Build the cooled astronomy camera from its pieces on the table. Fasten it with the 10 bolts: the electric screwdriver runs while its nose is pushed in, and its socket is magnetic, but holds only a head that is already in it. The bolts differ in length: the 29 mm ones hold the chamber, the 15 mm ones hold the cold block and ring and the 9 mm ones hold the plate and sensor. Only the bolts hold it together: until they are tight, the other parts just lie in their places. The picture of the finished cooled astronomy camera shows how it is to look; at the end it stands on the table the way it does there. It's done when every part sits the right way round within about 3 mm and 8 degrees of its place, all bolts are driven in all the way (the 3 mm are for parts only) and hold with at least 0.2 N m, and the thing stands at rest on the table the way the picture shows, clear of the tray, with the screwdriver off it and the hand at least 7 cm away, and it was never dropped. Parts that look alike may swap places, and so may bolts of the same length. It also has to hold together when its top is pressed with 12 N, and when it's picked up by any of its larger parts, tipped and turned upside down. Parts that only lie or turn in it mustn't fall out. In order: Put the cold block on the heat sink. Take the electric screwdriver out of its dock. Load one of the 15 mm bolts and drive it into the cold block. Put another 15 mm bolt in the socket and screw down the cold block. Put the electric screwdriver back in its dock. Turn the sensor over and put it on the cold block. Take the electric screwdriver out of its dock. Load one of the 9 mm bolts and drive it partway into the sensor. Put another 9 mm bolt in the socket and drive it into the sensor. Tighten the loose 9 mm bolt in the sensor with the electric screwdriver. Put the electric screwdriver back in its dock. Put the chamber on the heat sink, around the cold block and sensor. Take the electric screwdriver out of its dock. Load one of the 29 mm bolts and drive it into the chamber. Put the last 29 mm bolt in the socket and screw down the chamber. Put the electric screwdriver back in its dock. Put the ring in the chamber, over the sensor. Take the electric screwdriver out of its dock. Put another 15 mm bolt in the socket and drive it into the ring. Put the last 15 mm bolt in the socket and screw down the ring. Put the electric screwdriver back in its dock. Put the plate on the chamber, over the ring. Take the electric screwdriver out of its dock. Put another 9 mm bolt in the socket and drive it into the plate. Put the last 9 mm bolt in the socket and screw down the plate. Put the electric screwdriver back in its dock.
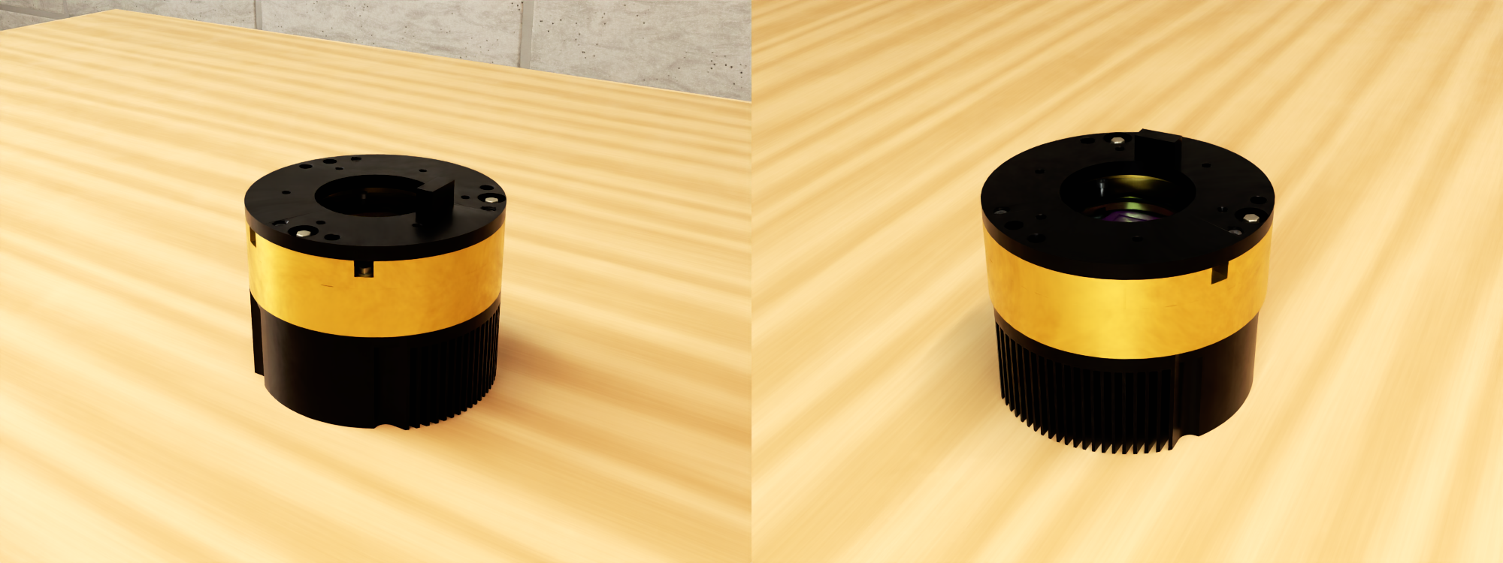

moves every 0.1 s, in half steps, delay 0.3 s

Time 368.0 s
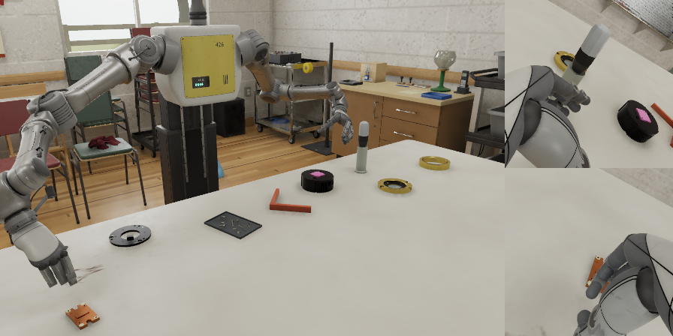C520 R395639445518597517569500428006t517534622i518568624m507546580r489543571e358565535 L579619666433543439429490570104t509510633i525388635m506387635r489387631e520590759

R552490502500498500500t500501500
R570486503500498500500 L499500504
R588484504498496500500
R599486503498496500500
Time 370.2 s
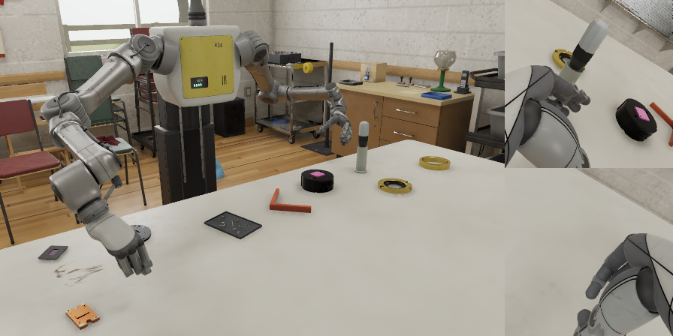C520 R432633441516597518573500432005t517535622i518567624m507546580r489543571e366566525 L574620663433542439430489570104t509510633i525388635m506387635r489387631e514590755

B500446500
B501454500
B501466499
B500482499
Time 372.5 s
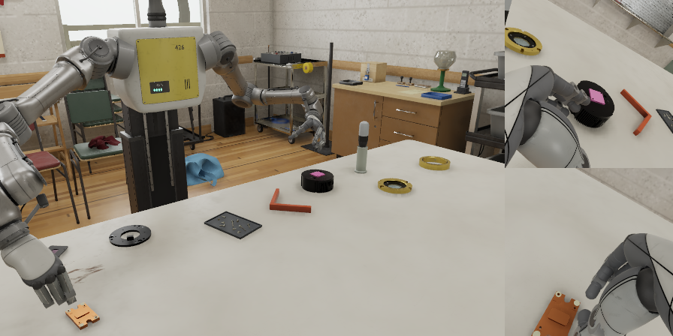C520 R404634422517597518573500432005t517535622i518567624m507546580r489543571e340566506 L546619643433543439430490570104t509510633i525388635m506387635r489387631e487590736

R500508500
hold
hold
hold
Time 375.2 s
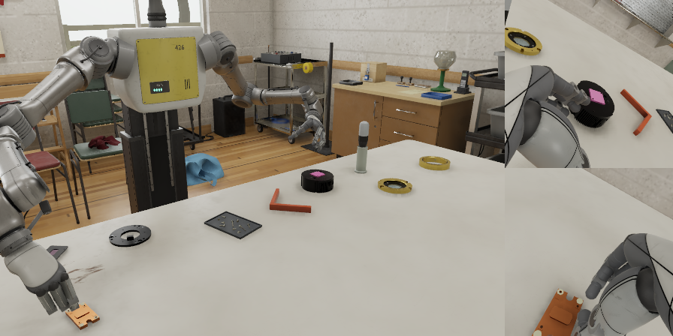C520 R406638422517597518573500431005t517535622i518567624m507546580r489543571e342569506 L546619643433543439430490570104t509510633i525388635m506387635r489387631e487590736

R504524513
R503518509
R501512506
R499508504
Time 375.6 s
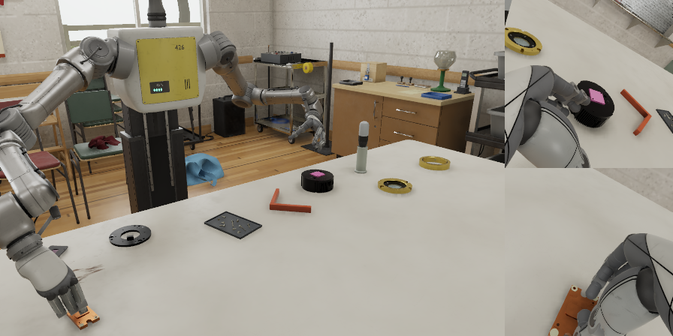C520 R408643426517597518572500431005t517535622i518567624m507546580r489543571e341571508 L546619643433543439430490570104t509510633i525388635m506387635r489387631e487590736

R500504502
hold
hold
hold
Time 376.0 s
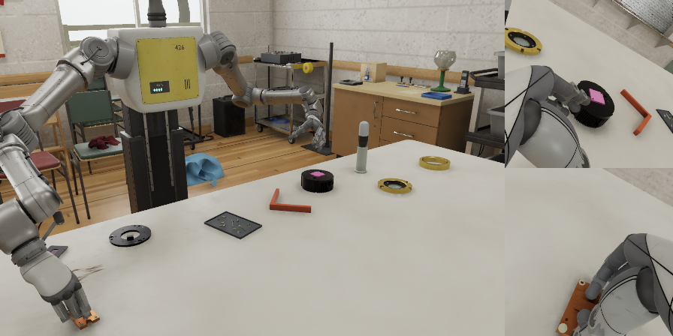C520 R408646427517597518572500431005t517535622i518567624m507546580r489543571e342573509 L546619643433543439430490570104t509510633i525388635m506387635r489387631e487590736

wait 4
R500500502
R500502502
R500502502
hold
Rt500503500i500497500
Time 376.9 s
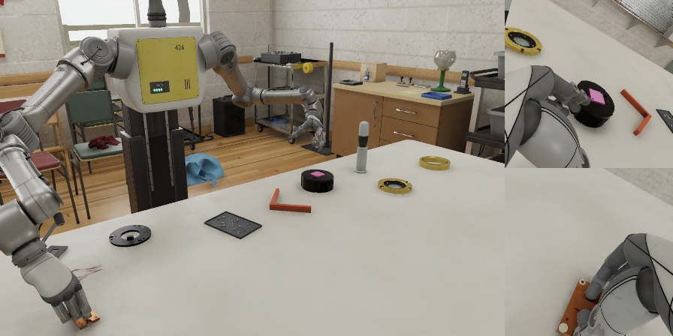C520 R408647426517597518572500431005t517535622i518567624m507546580r489543571e342573509 L546619643433543439430490570104t509510633i525388635m506387635r489387631e487590736

Rt501505500i501495500
Rt501505500
Rt501505500i501495500
Rt500503499i500498499m500501499
Rt500505498i500495498m500500498r500500498
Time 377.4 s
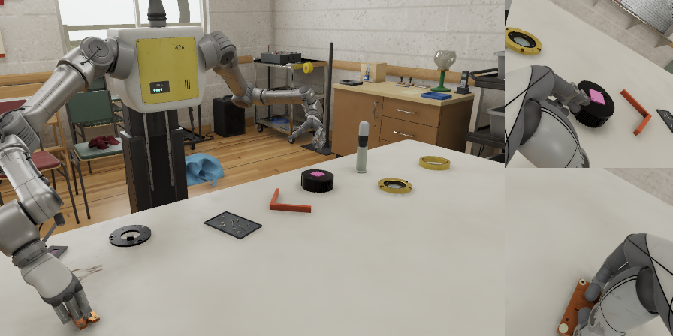C520 R408647426517597518572500431001t518538623i519564624m507546580r489543571e342573509 L546619643433543439430490570104t509510633i525388635m506387635r489387631e487590736

Rm500500497r500500497
Rt501507498i501494498m500500497r500500497
Rt501507498m500500497r500501497
Rt501507498m500500497
hold
Rr500500499
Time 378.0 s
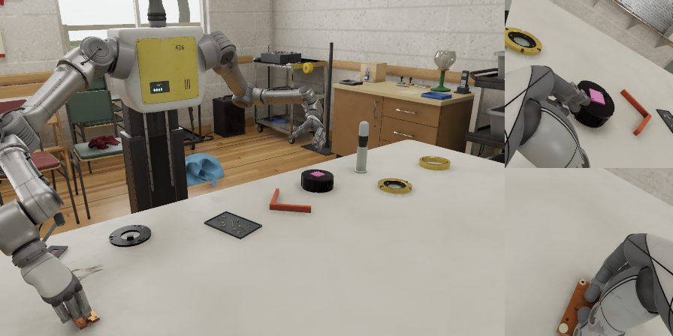C520 R408647426517597518572500431001t518538623i519563624m507547577r489544568e342573509 L546619643433543439430490570104t509510633i525388635m506387635r489387631e487590736

hold
R498500502
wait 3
Rm500501499e517548519
hold
Rt501508497i501493497r500500499
Rt501508497i501492496m500500499
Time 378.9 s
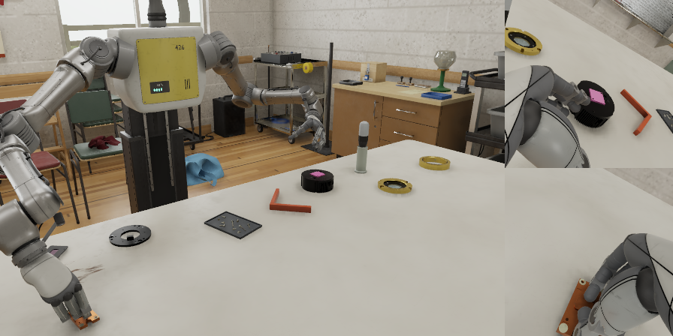C520 R408647426517597518572500431000t518538623i519563624m507547575r489544566e343577510 L546619643433543439430490570104t509510633i525388635m506387635r489387631e487590736

Rt501509497i501491496m500500498r500501498
Rt501510496
R498500502t501511496i502490495m500500498r500501498
R498496502t501511496i502489495m500500498
R498494502t501512495i502488494r500501498
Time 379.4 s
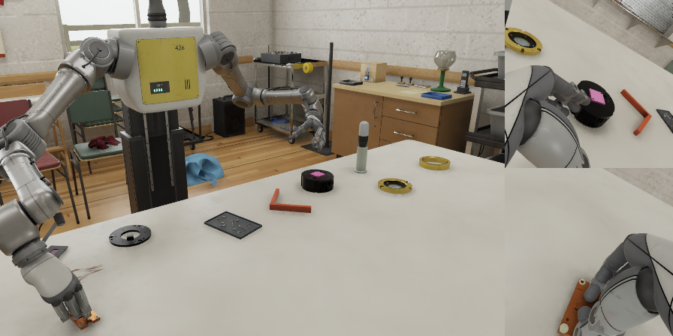C520 R408647426517597518572500431001t518539623i519563624m507548572r489545564e344579511 L546619643433543439430490570104t509510633i525388635m506387635r489387631e487590736

R500488502t501513495m500501498
R501478504t501513494i502487493m500501498r500501498
R503470509t501513494
R511468518500496500500t501513494
R522468530500492500500t501513495m500500499
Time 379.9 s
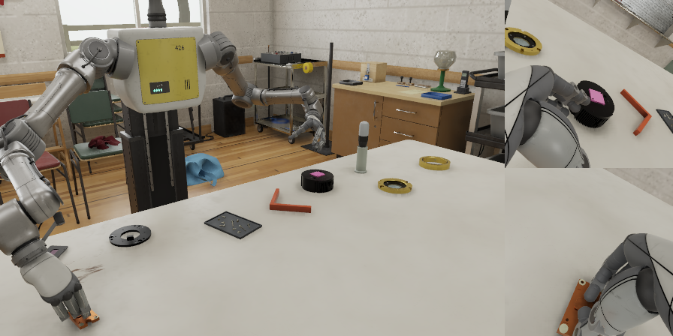C520 R408646427517597518572500431001t518539623i519563624m507548570r489546562e343579511 L546619643433543439430490570104t509510633i525388635m506387635r489387631e487590736

R535472546500486500500t501513495
R547478560500484500500t501513495
R552484567500482500500t501513494
R554486571500480500500t501513494
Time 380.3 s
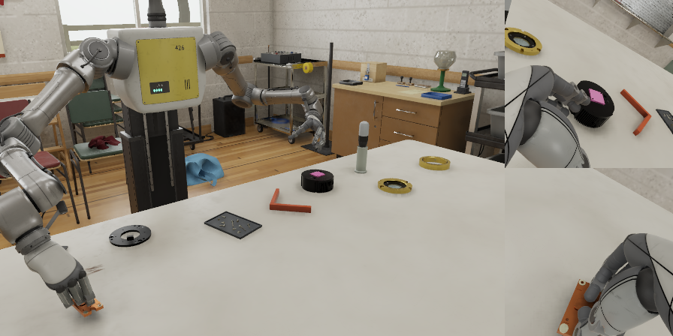C520 R411640430516597518574500433001t518539623i519563624m507549568r489547561e340578512 L546619643433543439430490570104t509510633i525388635m506387635r489387631e487590737

R553486573500478498500t501513494
R553486573502480498500t501513495
R552486573502480498500t501513495
R552484573502480500500t501513495
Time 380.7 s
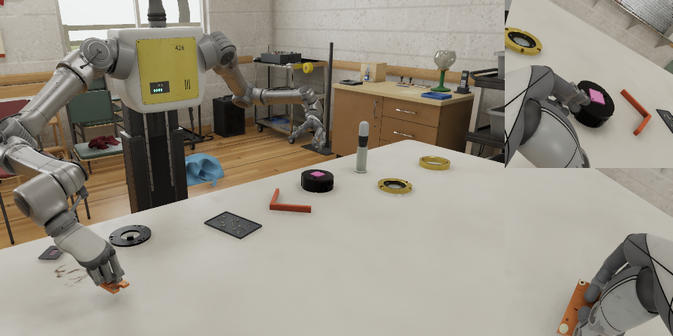C520 R421637443513597520582500443001t518539623i519563624m507549568r489547561e337579513 L546619643433543439430490570104t509510633i525388635m506387635r489387631e487590736

R553484573500480500500t501513495
R555484573500480498500t501513494
R557486574502480498500t501513494
R558486572502480500500t501513494
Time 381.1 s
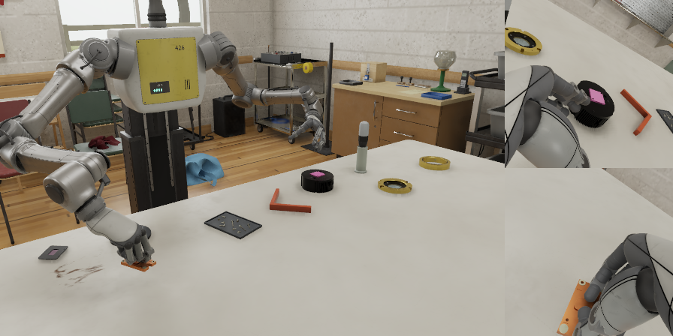C520 R434634461510597522590500457001t518539623i519563624m507549568r489547561e338581514 L546619643433543439430490570104t509510633i525388635m506387635r489387631e487590736

R555488573500480500500t501513495
R554486571500480500500t501513495
R554484571500480500500t501513495
R554484569502480498500t501513495
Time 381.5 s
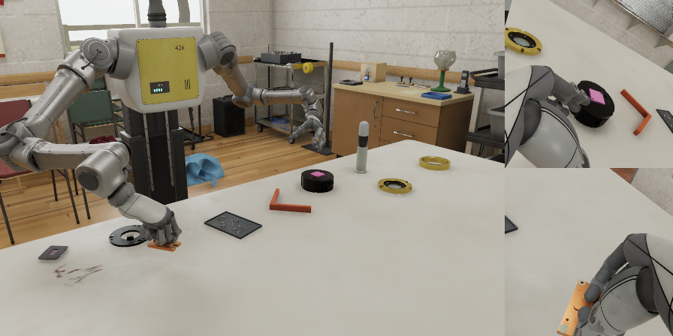C520 R445632474507597523595500469001t518539623i519563624m507549568r489547561e341583514 L546619643433543439430490570104t509510633i525388635m506387635r489387631e487590736

R552486569502480498500t501513495
R552486569500480500500t501513494
R554486571500480500500t501513494
R554484571500480500500t501513494
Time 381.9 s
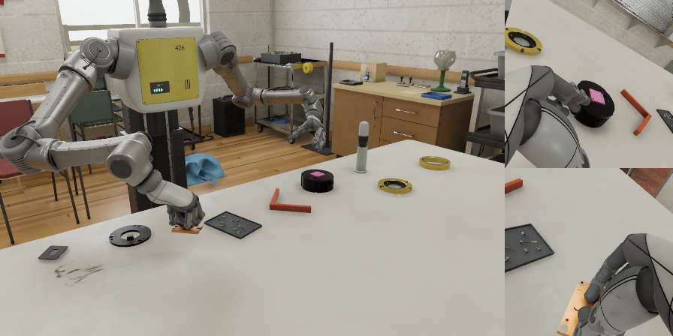C520 R458629491503597524599500485001t518539623i519563624m507549568r489547561e350585513 L546620643433543439430489570104t509510633i525388635m506387635r489387631e487590736

R554484571500480498500t501513495
R554482571500480498500t501513495i503487493
R552484569502480500500t501513495
R552486569502480500500t501513495
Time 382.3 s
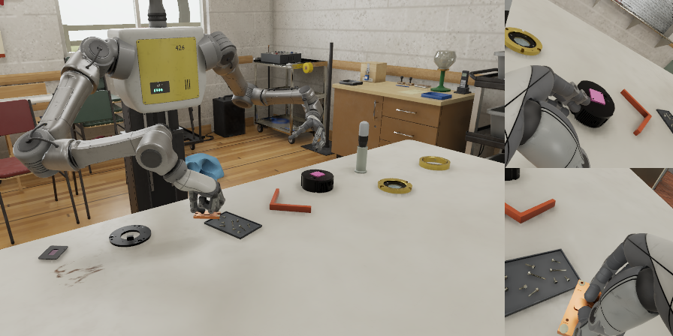C520 R468627504500597524600501498001t518539623i519563624m507549568r489547561e358586512 L546620643433543439430489570104t509510633i525388635m506387635r489387631e487590736

R554486571500480500500t501513495
R555484573500480498500t501513495
R553484573500480498500t501513494
R552486571500480500500t501513494
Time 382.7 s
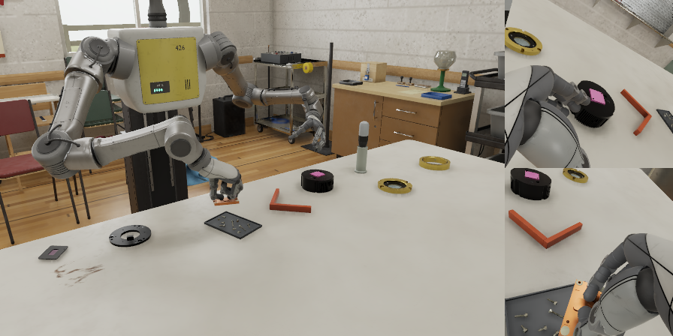C520 R481624521495597524599501515001t518539623i520563624m507549568r489547561e374588511 L546620643433543439430489570104t509510633i525388635m506387635r489387631e487590736

R552486571500480500500t501513494
R553482573500480498500t501513495
R552482573500482498500t501513495
R549484574500482500500t501513495
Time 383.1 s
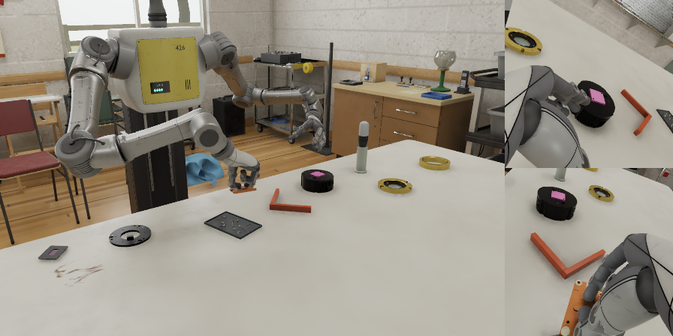C520 R493621536492597523595501530001t518539623i520563624m507549568r489547561e389587513 L546620643433543439430489570104t509510633i525388635m506387635r489387631e487590737

R550486572500480500500t501513495
R554484571500480498500t501513495
R554484571500480498500t501513495
R550484568500482498500t501513494
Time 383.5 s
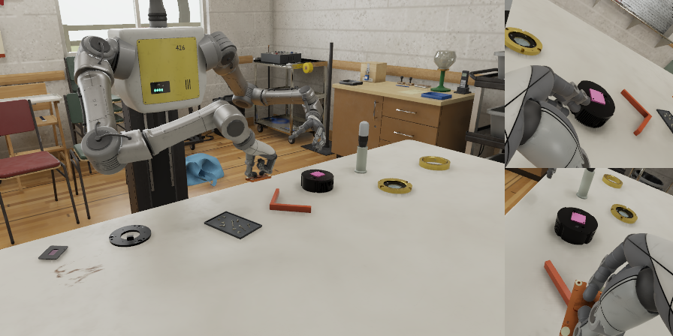C520 R503619550489597522591501541001t518539623i520563624m507549568r489547561e401586516 L546620643433543439430489570104t509510633i525388635m506387635r489387631e487590737

R547486564500484498500t501513494
R540488553500486498500t502513494
R528492539500490500500t502513495
R517494523500494500500t502513495
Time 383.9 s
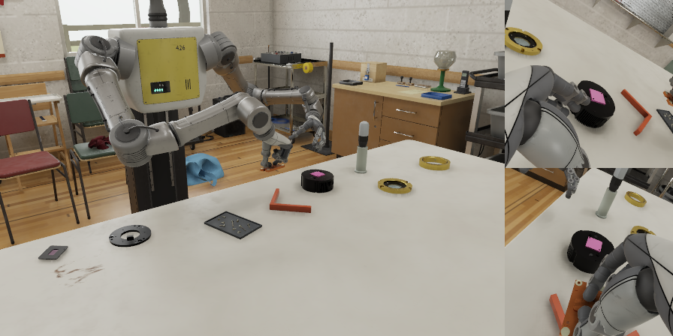C520 R516616566486597520583501556001t518539623i520563624m507549568r489547561e420582523 L546620643433543439430489570104t509510633i525388635m506387635r489387631e487590737

Rt502513495
R497496504t502513495
R496496501500500498500t502513495
Rt502513495
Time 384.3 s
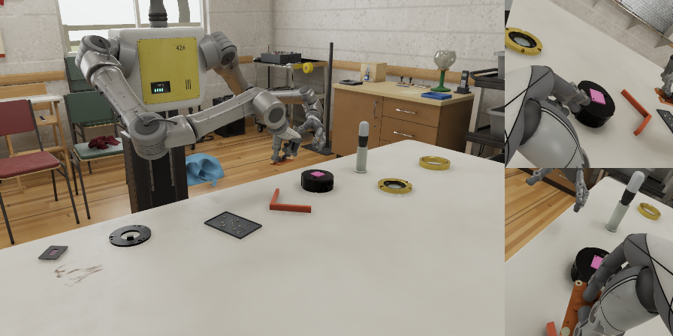C520 R522615574484597519579501561001t518539623i520563624m507549568r489547561e427579527 L546620643433543439430489570104t509510633i525388635m506387635r489387631e487590737

hold
hold
B500505500
B501515500
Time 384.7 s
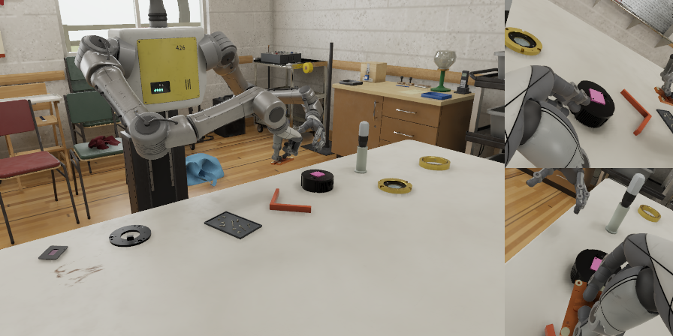C520 R522615574485597519579500561001t518539623i520563624m507549568r489547561e427580526 L546620643433543439430489570104t509510633i525388635m506387635r489387631e487590737

B502528500
R505500505 B502540500
B502549500
B503553500
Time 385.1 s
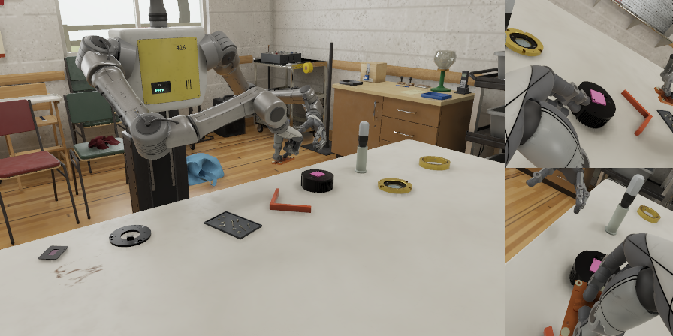C520 R524614575485597520579500561001t518539623i520563624m507549568r489547561e432580530 L549619645433543439430490570104t509510633i525388635m506387635r489387631e492590740

B503552500
B502548500
B502540500
B502528500
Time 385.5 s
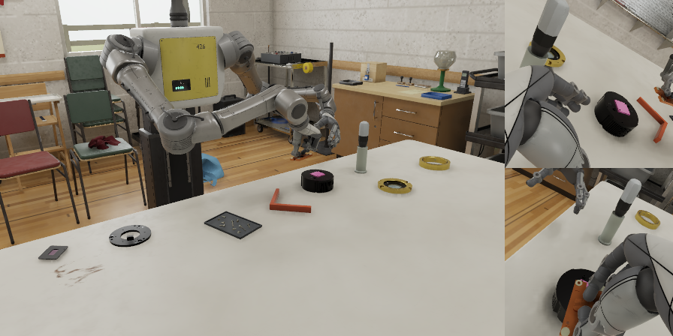C520 R543615587484597519579500562000t518539623i520563624m507549568r489547561e451580541 L568620657433543439430489570104t509510633i525388635m506387635r489387631e511590751

B501514500
hold
hold
hold
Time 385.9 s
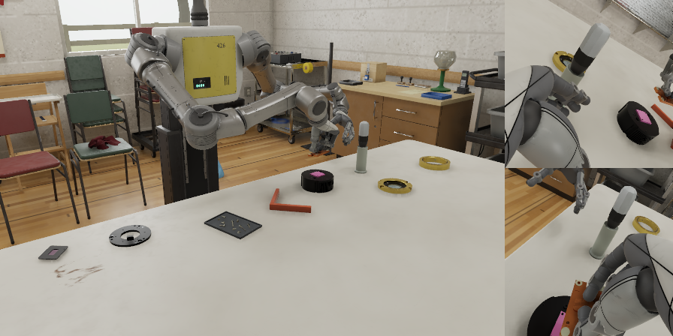C520 R556615595484597519579501562000t518539623i520563624m507549568r489547561e461580547 L581620664433543439430489570104t509510633i525388635m506387635r489387631e521590758

hold
hold
hold
Rt503513494
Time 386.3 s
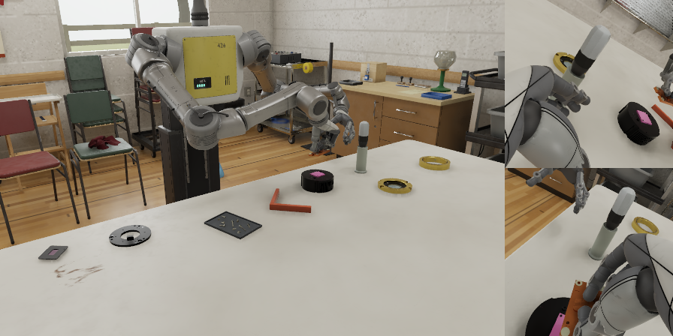C520 R555615594485597519579500561000t518539623i520563624m507549568r489547561e461580547 L580619664433543439430490570104t509510633i525388635m506387635r489387631e521590758

hold
Rt503513494
Rt503513495
Rt503513495
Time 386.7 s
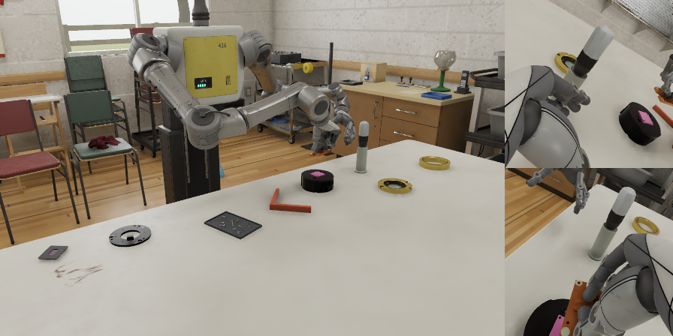C520 R556615595485597519579500561000t518539623i520563624m507549568r489547561e461580547 L581620664433543439430490570104t509510633i525388635m506387635r489387631e521590758

Rt504513495
Rt504513494
Rt504513494
Rt504513494
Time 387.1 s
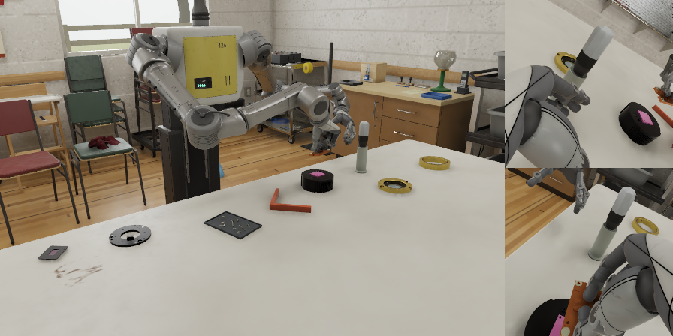C520 R556615595485597519579500561000t518539623i520563624m507549568r489547561e461580547 L581620664433543439430489570104t509510633i525388635m506387635r489387631e521590757

Rt504513495
Rt504513495i501487493
Rt504513495
Rt504513494
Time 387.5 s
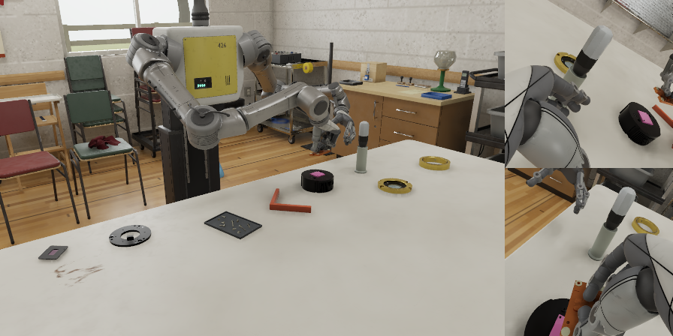C520 R556615595485597519579500561001t518539623i520563624m507549568r489547561e461580547 L581620664433543439430489570104t509510633i525388635m506387635r489387631e521590757

Rt504513494
Rt504513495
Rt504513495
Rt504513495
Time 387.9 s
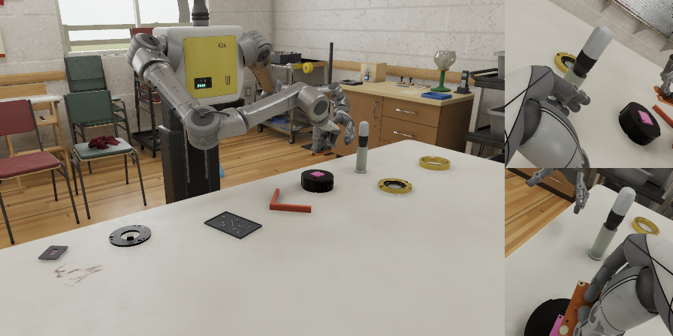C520 R556615595485597519579500561001t518539623i519563624m507549568r489547561e461580547 L581620664433543439430489570104t509510633i525388635m506387635r489387631e521590757

Rt504513494
Rt504513494
Rt504513494
Rt504513495
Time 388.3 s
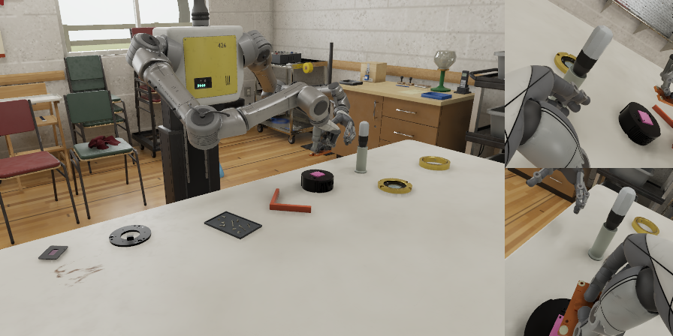C520 R556615595485597519579500561001t518539623i519563624m507549568r489547561e461580547 L581620664433543439430489570104t509510633i525388635m506387635r489387631e521590757

R498500502t504513495
R496508501t504513495 L495498503
R496520501t504513494 L493498505
R495534503t504513494 L493496507
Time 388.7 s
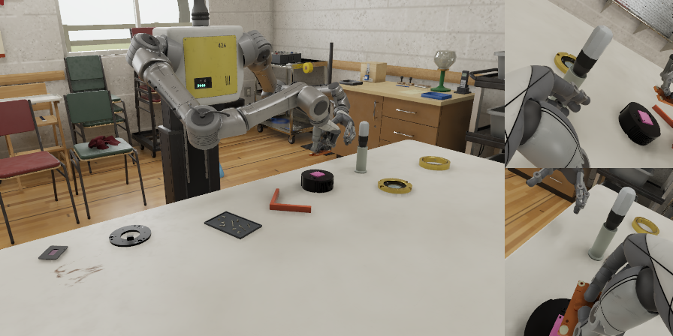C520 R556615595485597519579500561001t518539623i519563624m507549568r489547561e461580547 L581620664433543439430489570104t509510633i525388635m506387635r489387631e521590757

R495542503t504513494 L495496507
R493548503t504513495 L495498505
R493546503500498500500t504513495 L493498503
R495538503t504513495
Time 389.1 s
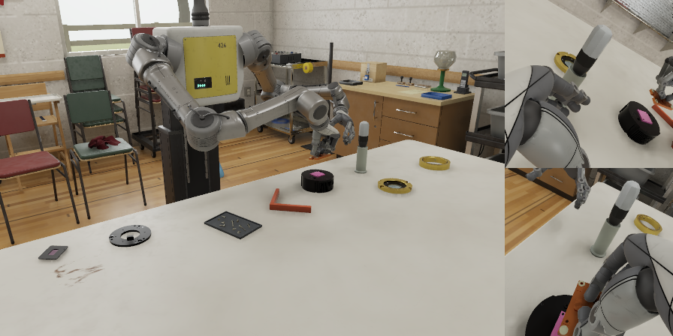C520 R556621595484597519579500562001t518539623i519563624m507549568r489547561e460583549 L580619665433543439430490570104t509510633i525388635m506387635r489387631e520590758

R498524502t504513494 L498498502
R498514500t504513494
R498506500t504513494
Rt504513495
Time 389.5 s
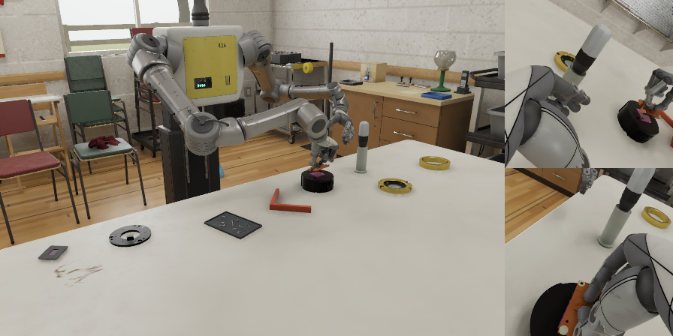C520 R555630596484597519578500562001t518539623i519563624m507549568r489547561e459586552 L579619666433543439430490570104t509510633i525388635m506387635r489387631e520590758

R496498501t504513495
Rt504513495
Rt504513494
Rt504513494
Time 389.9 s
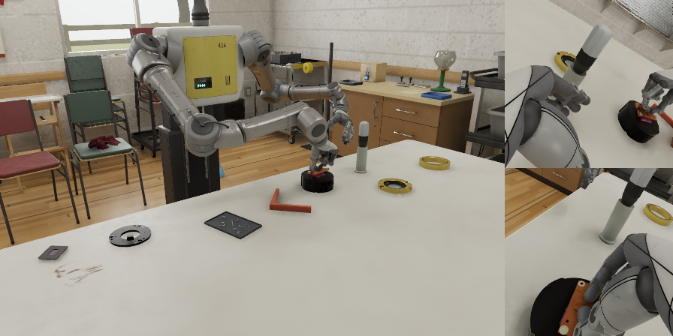C520 R555632596484597519578500562001t518539623i519563624m507549568r489547561e459587552 L579619666433543439430489570104t509510633i525388635m506387635r489387631e520590758

Rt504513494
Rt504513495
Rt504513495
Rt504513495
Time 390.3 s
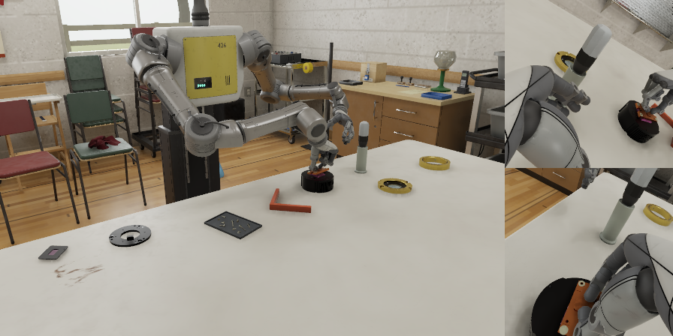C520 R555632596484597519578500562001t518539623i519563624m507549568r489547561e459587552 L579619666433543439430489570104t509510633i525388635m506387635r489387631e520590758

Rt504513494
Rt503513494
Rt503513494
Rt503513495
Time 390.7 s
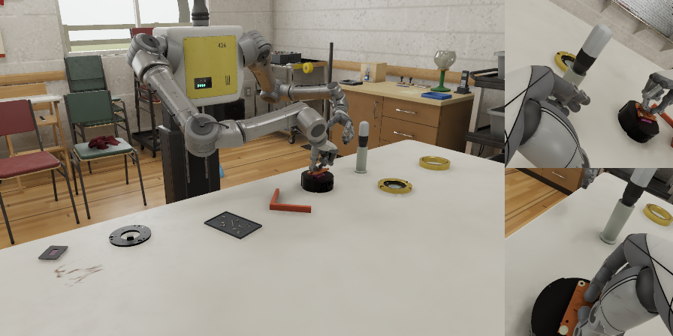C520 R555632596484597519578500562001t518539623i519563624m507549568r489547561e459587552 L579619666433543439430490570104t509510633i525388635m506387635r489387631e520590758

Rt503513495
Rt503513495
Rt503513494
Rt503513494
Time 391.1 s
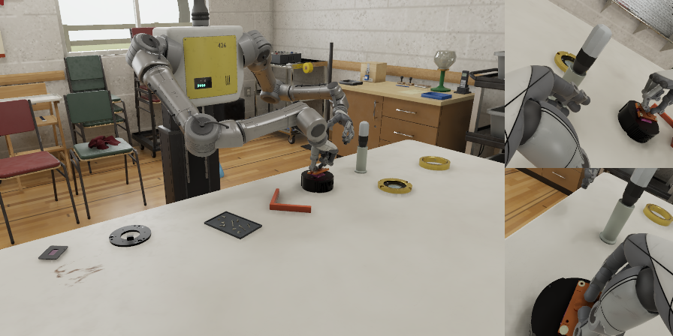C520 R555632596484597519578500562001t518539623i519563624m507549568r489547561e459587552 L579619666433543439430489570104t509510633i525388635m506387635r489387631e520590758

Rt503513494
hold
Rt503513495
Rt503513495
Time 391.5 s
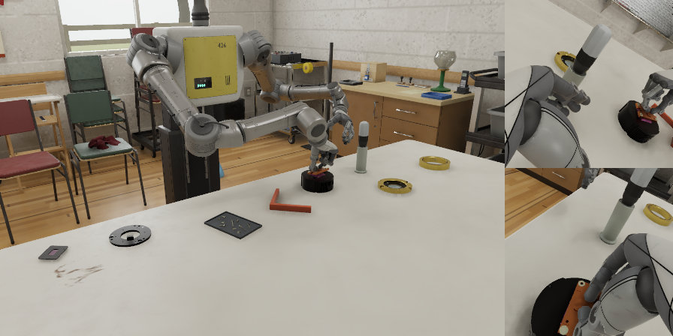C520 R555632596484597519578500562001t518539623i519563624m507549568r489547561e459587552 L579619666433543439430489570104t509510633i525388635m506387635r489387631e520590758

Rt503513495
Rt503513494
Rt503513494
Rt503513494
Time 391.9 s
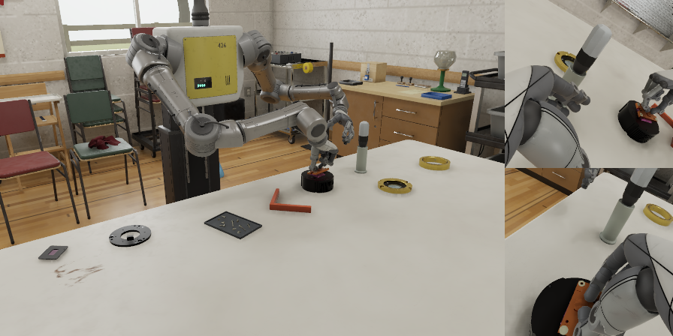C520 R555632596484597519578500562001t518539623i519563624m507549568r489547561e459587552 L579619666433543439430489570104t509510633i525388635m506387635r489387631e520590758

hold
hold
hold
hold
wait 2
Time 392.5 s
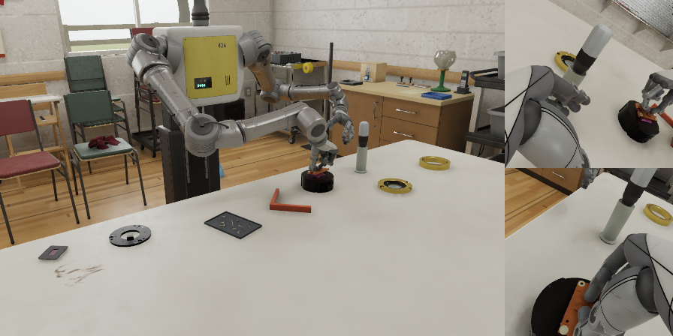C520 R555632596484597519578500562001t518539623i519563624m507549568r489547561e459587552 L579619666433543439430489570104t509510633i525388635m506387635r489387631e520590758

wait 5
R498498500507502507500
R498500498514502512500
R501502496520502517500
R501502494520504517500
R499502496514502512500
R496502497
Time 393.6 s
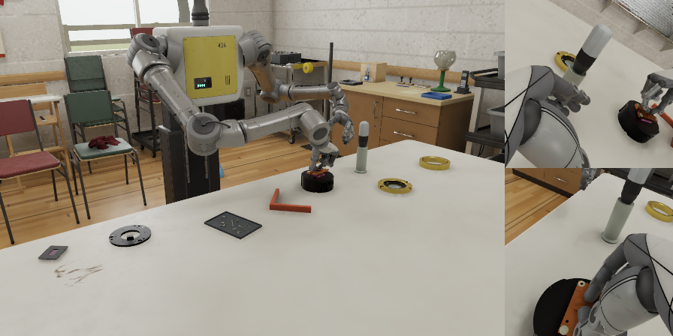C520 R555633596477593528579501561001t518539623i519563624m507549568r489547561e461586553 L579619666433543439430489570104t509510633i525388635m506387635r489387631e520590758

R496502499502500502500
hold
hold
R498498500
